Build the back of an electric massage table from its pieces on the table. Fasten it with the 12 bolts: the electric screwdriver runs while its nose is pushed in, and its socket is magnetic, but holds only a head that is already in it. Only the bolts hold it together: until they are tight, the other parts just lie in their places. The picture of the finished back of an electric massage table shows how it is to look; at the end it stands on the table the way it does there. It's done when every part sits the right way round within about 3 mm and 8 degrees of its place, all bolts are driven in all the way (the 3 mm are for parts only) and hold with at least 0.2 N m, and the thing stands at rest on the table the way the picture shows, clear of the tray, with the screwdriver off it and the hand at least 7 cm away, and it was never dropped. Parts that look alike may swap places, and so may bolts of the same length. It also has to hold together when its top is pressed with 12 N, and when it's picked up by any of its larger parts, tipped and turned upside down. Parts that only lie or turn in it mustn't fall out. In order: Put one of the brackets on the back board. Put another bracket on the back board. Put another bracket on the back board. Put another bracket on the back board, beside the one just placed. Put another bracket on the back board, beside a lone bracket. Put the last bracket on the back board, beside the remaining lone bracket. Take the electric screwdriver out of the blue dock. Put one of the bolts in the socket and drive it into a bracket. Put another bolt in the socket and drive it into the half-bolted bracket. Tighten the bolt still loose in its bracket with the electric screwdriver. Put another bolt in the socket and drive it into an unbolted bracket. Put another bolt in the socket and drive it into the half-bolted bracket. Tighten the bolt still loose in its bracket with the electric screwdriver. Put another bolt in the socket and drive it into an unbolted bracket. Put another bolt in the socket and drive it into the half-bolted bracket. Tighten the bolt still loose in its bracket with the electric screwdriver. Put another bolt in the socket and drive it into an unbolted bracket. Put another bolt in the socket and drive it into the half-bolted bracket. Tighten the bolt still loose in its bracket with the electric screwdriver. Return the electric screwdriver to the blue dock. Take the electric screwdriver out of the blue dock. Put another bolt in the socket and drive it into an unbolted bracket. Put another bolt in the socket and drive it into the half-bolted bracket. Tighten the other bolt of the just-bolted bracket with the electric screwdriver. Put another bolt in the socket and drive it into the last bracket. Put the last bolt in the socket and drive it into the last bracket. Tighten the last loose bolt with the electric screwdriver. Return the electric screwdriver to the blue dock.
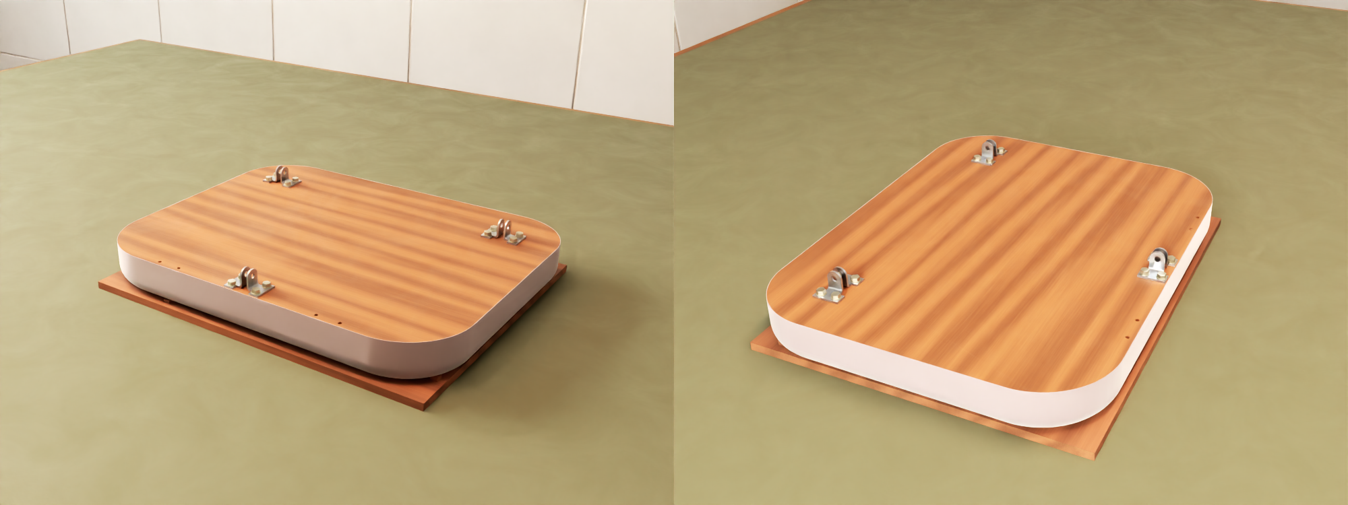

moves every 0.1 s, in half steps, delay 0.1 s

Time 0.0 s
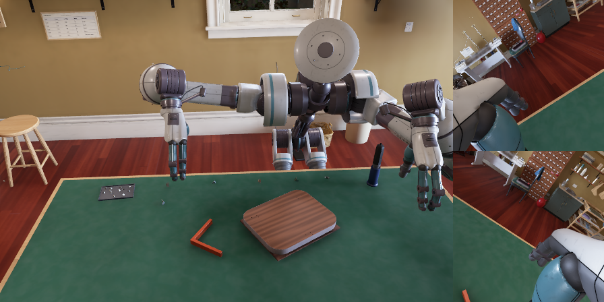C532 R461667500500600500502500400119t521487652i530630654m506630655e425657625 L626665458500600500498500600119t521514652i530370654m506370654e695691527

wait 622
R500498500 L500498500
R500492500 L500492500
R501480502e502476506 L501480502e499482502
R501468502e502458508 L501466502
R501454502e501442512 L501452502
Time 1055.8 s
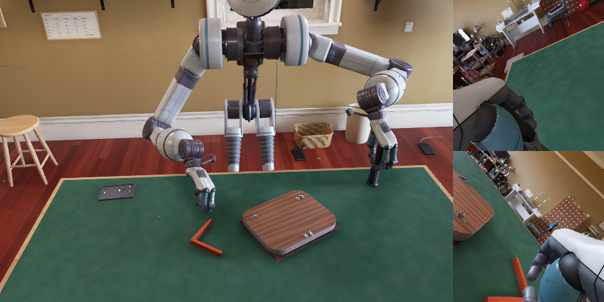C532 R476742523494594467537471411002t524542633i527574635m509554592e417731658 L641708551500600500459500591022t525463653i534421654m508420654e695666671

R537544513541540483500e586534464
R525538510532536487500
R514528505523526492500
R507518502514516496500
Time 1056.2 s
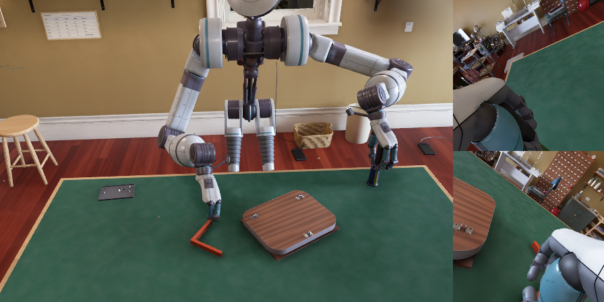C532 R483750526501600491512491401002t524542633i527574635m509554592e429736653 L641708551500600500459500591022t525463653i534421654m508420654e695666672

R502508499506508498500 Lm500513495
R500502500
hold
hold
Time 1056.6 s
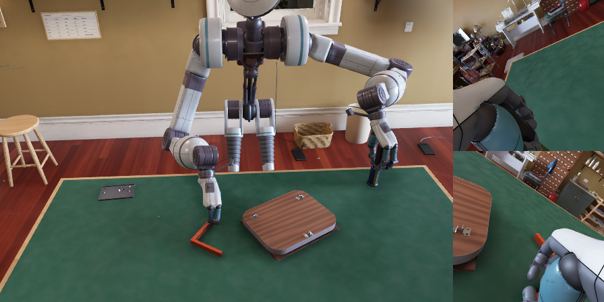C532 R484753526503600497504497400002t524542633i527574635m509554592e433737651 L641708551500600500459500591022t525463653i534421654m509420654e695666672

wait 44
Lt502473490
hold
hold
hold
hold
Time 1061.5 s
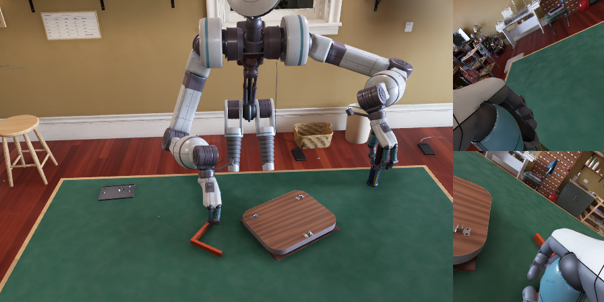C532 R484753526502600497504497400002t524542633i527574635m509554592e433737651 L641708551500600500459500591022t525463653i534421654m509420654e695666672

hold
hold
hold
hold
hold
hold
hold
hold
hold
Lt501473491
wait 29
Li498512496
hold
hold
hold
R499498502500506500500
R499494502500512500500
R499494504500516500500
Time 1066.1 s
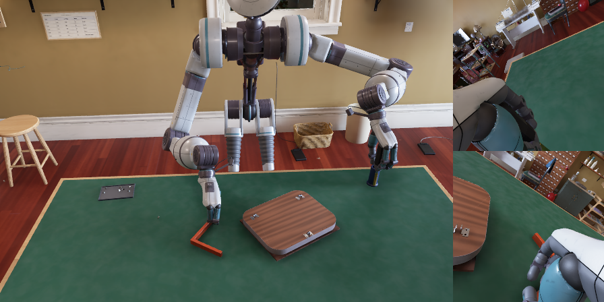C532 R484753527503600497502497400002t524542633i527574635m509554592e434737651 L641708551500600500459500591022t525463653i534421654m509420654e695666672

R499498504501520502500
R499506504501520502500
R499510502501518502500
hold
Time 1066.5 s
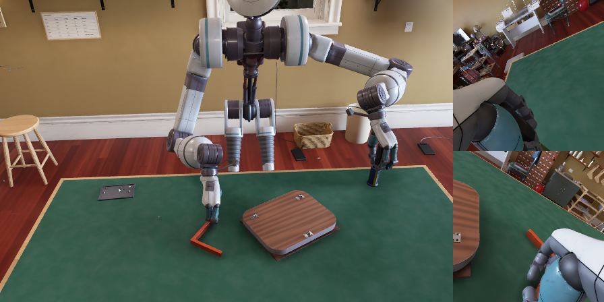C532 R484753527502600497488497401002t524542633i527574635m509554592e438739652 L641708551500600500459500591022t525463653i534421654m509420654e695666672

hold
hold
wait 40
Lt500473490
hold
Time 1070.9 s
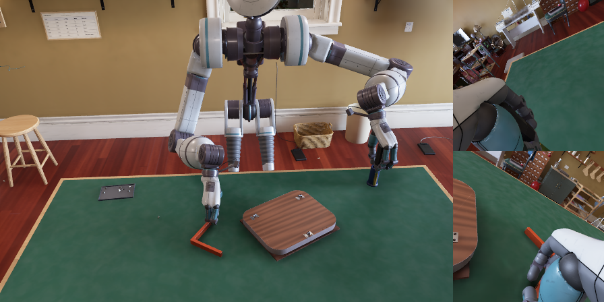C532 R483753527501600497486498401002t524542633i527574635m509554592e440740652 L641708551500600500459500591022t525463653i534421654m509420654e695666672

hold
hold
hold
hold
hold
hold
hold
hold
Lt501473490
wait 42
R500496500500502500500
R500492500
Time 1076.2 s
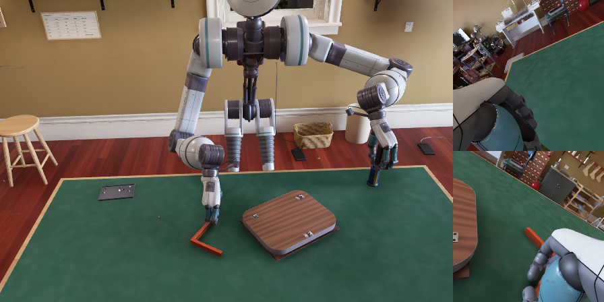C532 R483753527501600497486498401002t524542633i527574635m509554592e440740652 L641708551500600500459500591022t525463653i534421654m509420655e695666672

hold
R501498502
R501504502
R501506502499500498500
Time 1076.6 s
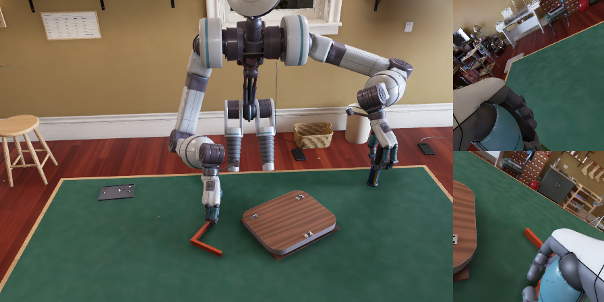C532 R484752528501600497485498401002t524542633i527574635m509554592e440740652 L641708551500600500459500591022t525463653i534421654m509420655e695666672

R500506500
hold
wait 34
Lt502473490
hold
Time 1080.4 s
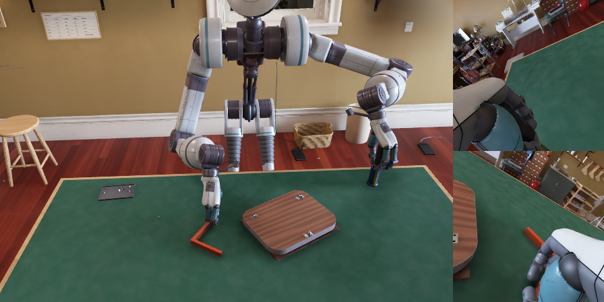C532 R484753528502600497485498401002t524542633i527574635m509554592e441740653 L641708551500600500459500591022t525463653i534421654m509420655e695666672

hold
hold
hold
hold
Lt501473491
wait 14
Lt500473490
hold
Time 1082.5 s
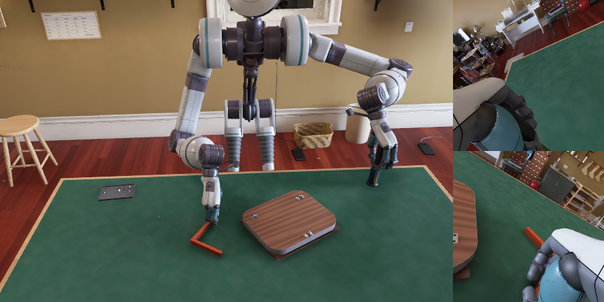C532 R484753528502600497485498401002t524542633i527574635m509554592e441740653 L641708551500600500459500591022t526463653i534421654m509420655e695666672

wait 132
Lt500473490
hold
hold
hold
hold
hold
Lm500514494
hold
hold
hold
hold
hold
hold
hold
hold
hold
hold
Lm499514494
hold
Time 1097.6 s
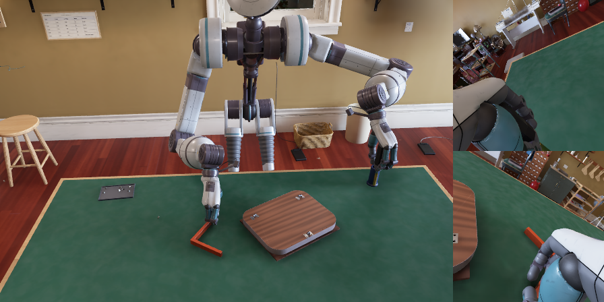C532 R484753528502600497485497401002t524542633i527574635m509554592e441740653 L641708551500600500459500591022t525462653i534421654m509420655e695666672

hold
hold
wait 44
Lt499473490
hold
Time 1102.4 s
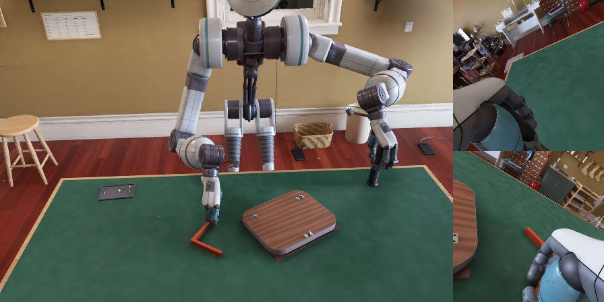C532 R484753528502600497485498401002t524542633i527574635m509554592e441740653 L641708551500600500459500591021t525462653i534421654m508420654e695666672

hold
hold
hold
Lt500473490
hold
hold
hold
hold
hold
hold
hold
hold
hold
hold
Lt501473490
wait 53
Lt502473490
hold
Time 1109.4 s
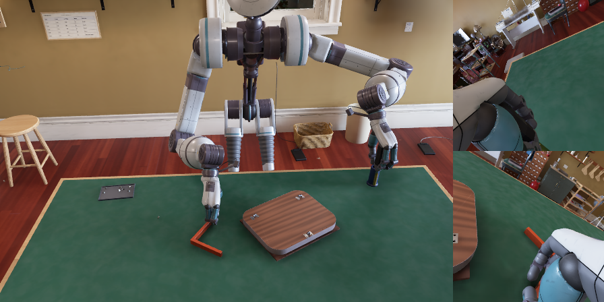C532 R484753528502600497485497401002t524542633i527574635m509554592e441740653 L641708551500600500459500591021t525462653i534421654m508420655e695666672

hold
hold
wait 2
Lt501473490i497513496
hold
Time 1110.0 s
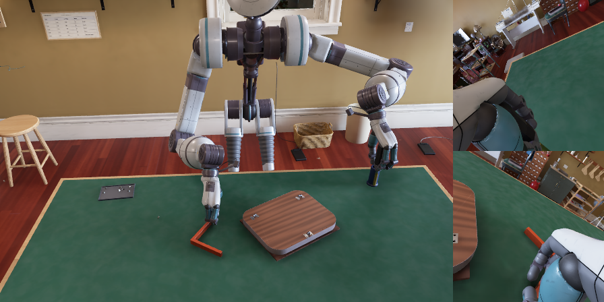C532 R484753528502600497485498401002t524542633i527574635m509554592e441740653 L641708551500600500459500591021t526462653i534421654m508420654e695666672

hold
hold
hold
hold
hold
Lt500473490
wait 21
Lt500473490
hold
hold
hold
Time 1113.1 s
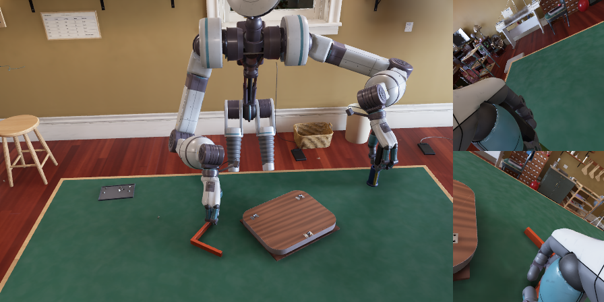C532 R484753528502600497485498401002t524542633i527574635m509554592e441740653 L641708551500600500459500591022t525462653i533421654m508420654e695666672

hold
hold
Lt499474490
hold
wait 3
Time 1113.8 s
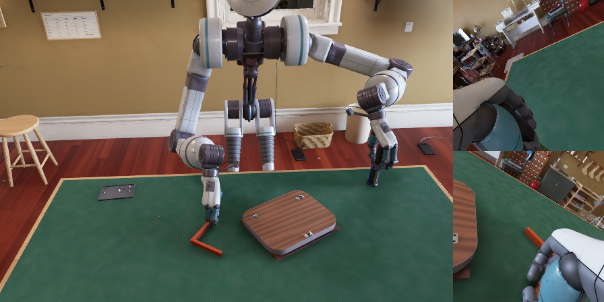C532 R484753528502600497485498401002t524542633i527574635m509554592e441740653 L641708551500600500459500591022t524463653i533421654m508420654e695666672

hold
hold
hold
hold
hold
hold
hold
hold
hold
hold
hold
hold
hold
hold
hold
hold
hold
hold
hold
Lt500473491
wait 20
R500500500500502500500
R495496504500506500500
R487492506500514500500
R469486508500526500500
R456484512500536500500
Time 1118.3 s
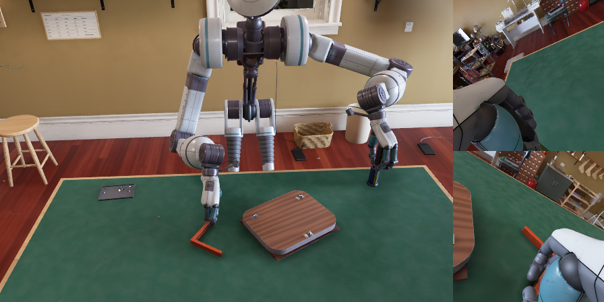C532 R482752528502600497478498402002t524542633i527574635m509554592e442741654 L641708551500600500459500591022t524463653i533421654m508420654e695666672

R440482514501548502500
R430482517501556502500e524508504
R422486519501560502500
R420494520501560502500
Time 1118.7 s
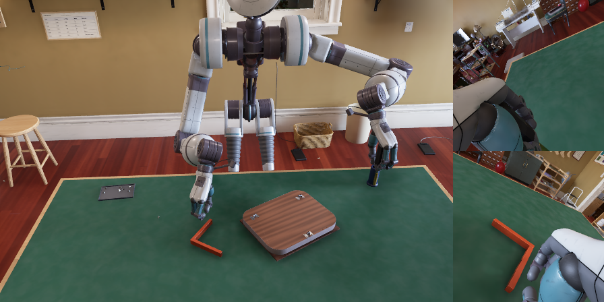C532 R469749531501600496446498416002t524542633i527574635m509554592e447743655 L641708551500600500459500591022t524463653i533421654m508420654e695666672

R420498520501560502500
R420498520503560503500
R418500520503560503500e521500484
R418502520503560503500
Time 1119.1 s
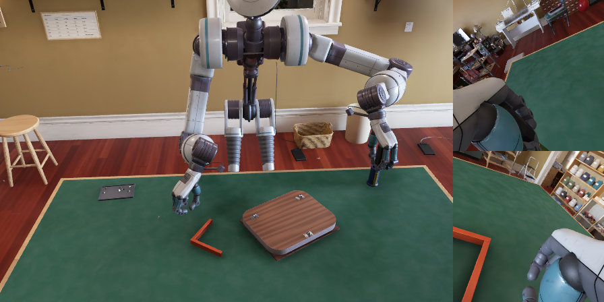C532 R453748535500600497417498445002t524542633i527574635m509554592e453744654 L641708551500600500459500591022t524463653i533421654m508420654e695665672

R418506520501560504500
R422510519501560502500
R431516519501554502500e515496477
R440518516502548501500
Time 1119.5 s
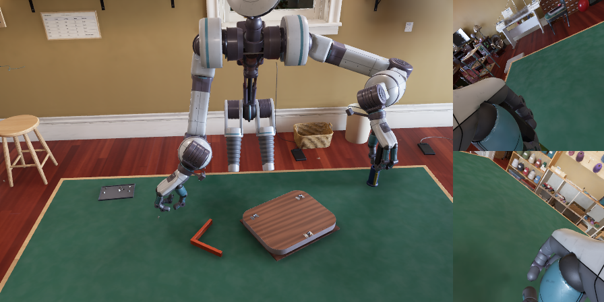C532 R438750539499600497402498479002t524542633i527574635m509554592e457744651 L641708551500600500459500591022t524463653i533421654m508420654e695666672

R458516512503536503500 Lt501473490
R472510505501524502500
R486506504501512502500
hold
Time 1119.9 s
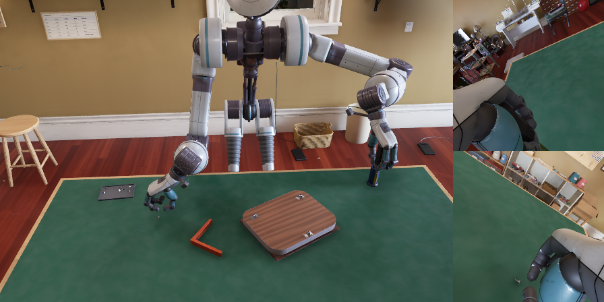C532 R429753542498600498400498506002t524542633i527574635m509554592e459743648 L641708551500600500459500591022t525463653i533421654m508420654e695666672

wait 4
R500500500
hold
hold
hold
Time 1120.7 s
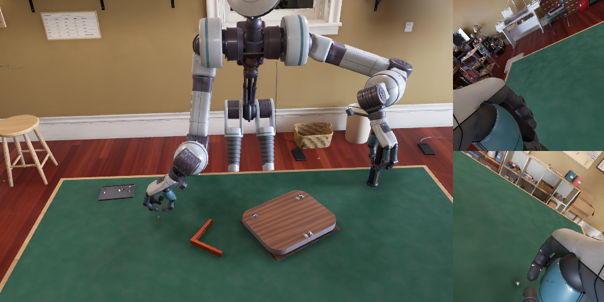C532 R429753542498600499400498507002t524542633i527574635m509554592e459743648 L641708551500600500459500591022t525463653i533421654m508420654e695666672

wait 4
R499502498498502501500
R497502497496506499500
R494506493491512498500
R493508491487518499500
R493512489484522500500
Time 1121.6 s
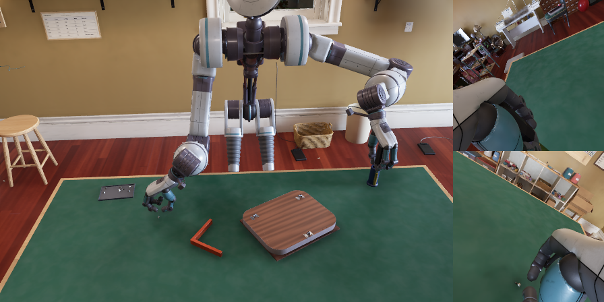C532 R428754541498600495401499511002t524542633i527574635m509554592e461743647 L641708551500600500459500591022t525463653i533421654m508420654e695666672

R493514489482524501500
R493518489482524501500
R496520493484522500500
R495518495488516501500
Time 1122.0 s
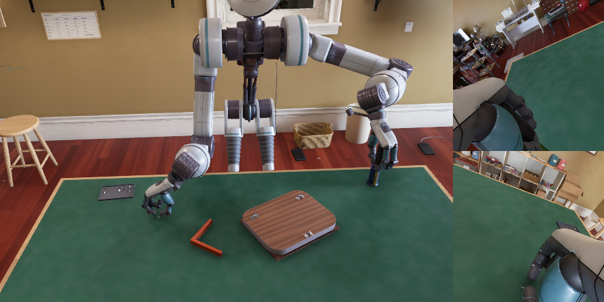C532 R426757538496598483404501529002t524542633i527574635m509554592e468744647 L641708551500600500459500591022t525463653i533421654m508420654e695666672

R498516499492510502500
R498510499496506501500
R500506500t500502500i500499500
Rt500506500i500496500
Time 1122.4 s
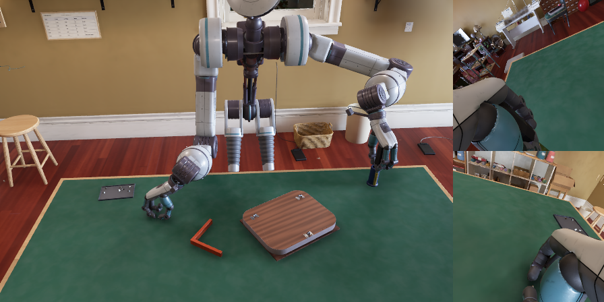C532 R426760537494597478407503536002t524542633i527574635m509554592e470744648 L641708551500600500459500591022t525463653i533421654m508420654e695666672

Ri500496500
Ri501495500
Rt500503500i501495500
Rt500503500i501495500
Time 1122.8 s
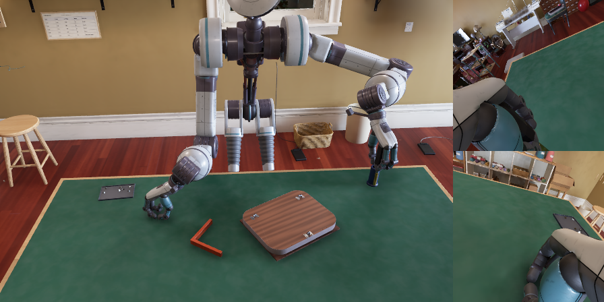C532 R426760537494597478407503536000t524547633i527569635m509554592e470744648 L641708551500600500459500591022t525463653i533421654m508420654e695666672

Rt500503500
Rt500499500i500499500
Rt500501499i500498499m500500499
Rt500502498m500500496
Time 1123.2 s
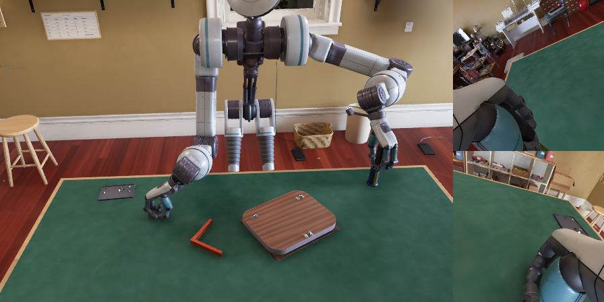C532 R426760537494597478407503536000t524549633i528566635m509554592e470744648 L641708551500600500459500591022t525463653i533421654m508420654e695666672

Ri500497499
Rt500503499m500500496
Ri501497499m500500496
Rt501504498i501497498m500500496
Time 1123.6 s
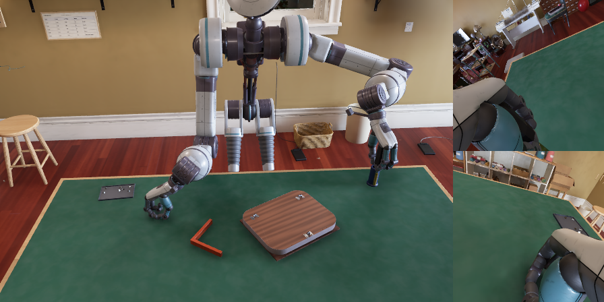C532 R426760537494597478407503536000t524549633i528565635m509554588e470744648 L641708551500600500459500591022t525463653i533421654m508420654e695666672

Rt501505498m500500496
R500498500m500500496
R500494500m500500496
R500490500m500500497
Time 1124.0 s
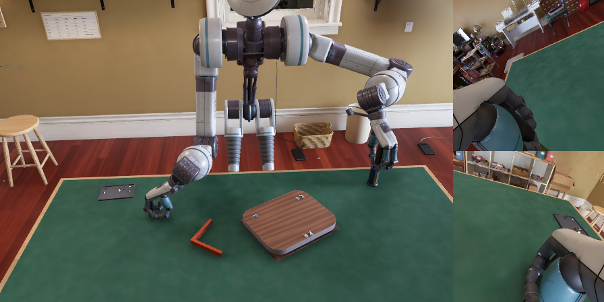C532 R426760537494597478407503536000t524550633i528565635m509555582e470744647 L641708551500600500459500591022t525463653i533421654m508420654e695666672

R498486501m500501497
R498486501
R500488500
hold
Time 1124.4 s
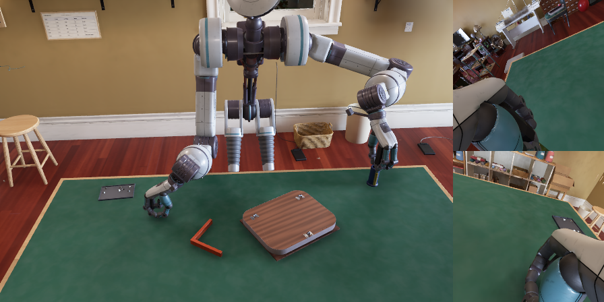C532 R426757537494597478407503536000t524550633i528565635m509555579e470744647 L641708551500600500459500591022t525463653i533421654m508420654e695666672

hold
hold
hold
Re711472459
hold
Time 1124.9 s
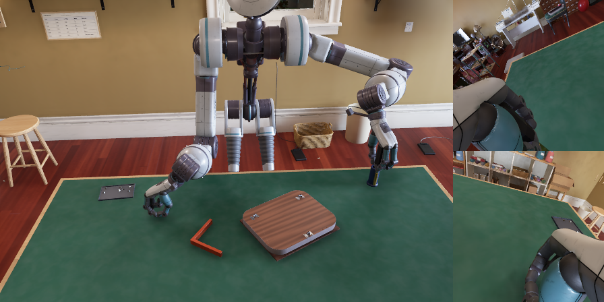C532 R426757537494597478407503536000t524550633i528565635m509556579e470744647 L641708551500600500459500591022t525463653i533421654m508420654e695666672

hold
hold
Rt501502499i500498499m500500501 L498498501
Rm500500502
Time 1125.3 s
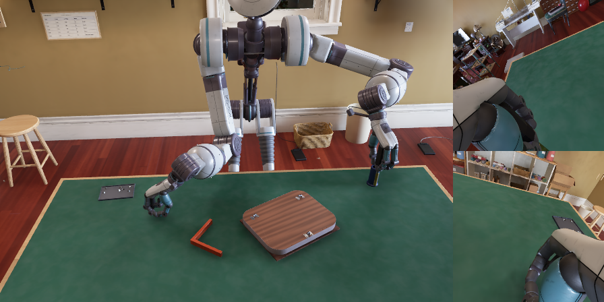C532 R426756537495597478406503535000t524550633i528565635m509556579e496740641 L642709551500600500459500591022t525463653i533421654m508420654e695666672

Rm500500503
Rm500499503
hold
hold
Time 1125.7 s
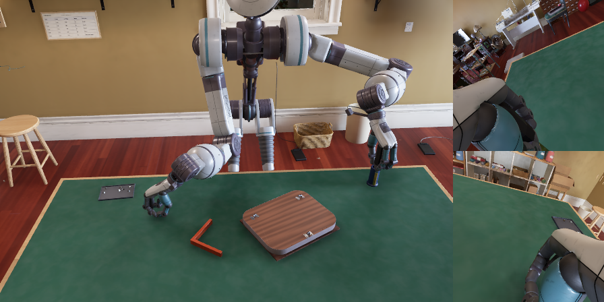C532 R426756537494597478407503536000t524550633i528565635m509555582e496740641 L641708551500600500459500591022t525463653i533421654m508420654e695666672

R498500501m500500501
Li499512496
hold
hold
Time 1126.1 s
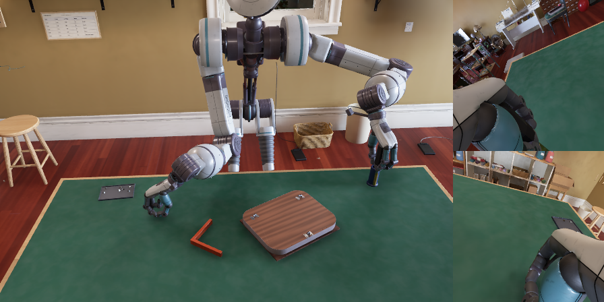C532 R426757537494597478407503536000t524550633i528565635m509555583e496740641 L641708551500600500459500591022t525463653i533421654m508420654e695666672

hold
hold
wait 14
Li497512496
hold
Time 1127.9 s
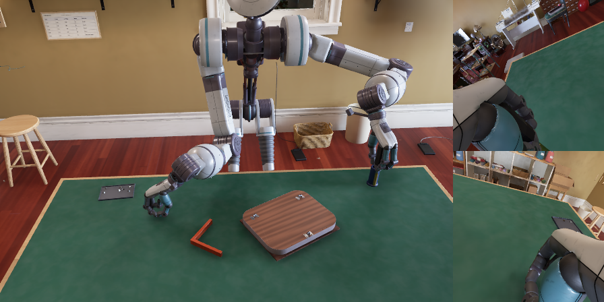C532 R426756537494597478407503536000t524550633i528565635m509555583e496740641 L641708551500600500459500591021t525463653i534421654m508420654e695666672

hold
hold
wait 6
Rt500503498
hold
